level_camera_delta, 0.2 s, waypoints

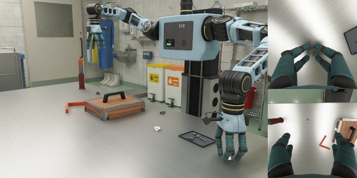R -231 59 1440, 0 100 0, 63 0 -78, 112, tips 19 -66 131, 19 66 131, -19 66 131, -19 -66 131. L 284 347 648, 0 100 0, -4 0 100, 15, tips 19 16 131, 19 -16 131, -19 -16 131, -19 16 131. Base. Camera 366, 0 22 98, 100 1 0

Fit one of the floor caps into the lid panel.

R500500500500500500500 L500504495500501500501t500500500i500500500m500500500r500500501 B500500500
